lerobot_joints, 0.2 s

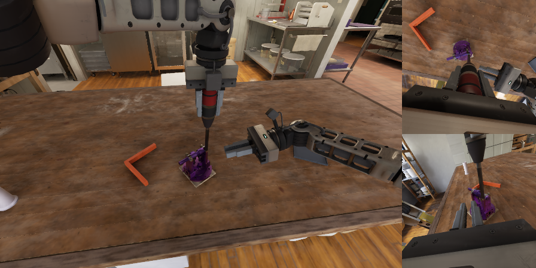R joints 48 57 -64 90 -32 58 -94, 441 -136 126, 1 97 -23, 100 -1 0, 12. L joints 116 -10 -112 55 -54 85 58, 482 -77 246, 1 1 -100, 0 -100 -1, 37. Torso joints 353. Base. Camera 123 -11 475, 76 -10 -65, -13 -99 0
{"right_j1.pos": 47.6, "right_j2.pos": 57.2, "right_j3.pos": -63.6, "right_j4.pos": 90.4, "right_j5.pos": -31.6, "right_j6.pos": 58.3, "right_j7.pos": -93.7, "right_grip.pos": 11, "left_j1.pos": 116.2, "left_j2.pos": -9.6, "left_j3.pos": -112.4, "left_j4.pos": 55.2, "left_j5.pos": -54.3, "left_j6.pos": 85.4, "left_j7.pos": 57.7, "left_grip.pos": 33, "t1.pos": 352.7, "forward.pos": 0.0, "left.pos": 0.0, "turn_left.pos": 0.0}

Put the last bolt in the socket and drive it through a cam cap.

{"right_j1.pos": 47.6, "right_j2.pos": 57.2, "right_j3.pos": -63.6, "right_j4.pos": 90.3, "right_j5.pos": -31.6, "right_j6.pos": 58.4, "right_j7.pos": -93.7, "right_grip.pos": 11, "left_j1.pos": 116.0, "left_j2.pos": -9.4, "left_j3.pos": -112.6, "left_j4.pos": 55.7, "left_j5.pos": -54.5, "left_j6.pos": 84.7, "left_j7.pos": 57.8, "left_grip.pos": 0, "t1.pos": 352.5, "forward.pos": 0.1, "left.pos": -0.1, "turn_left.pos": 0.0}
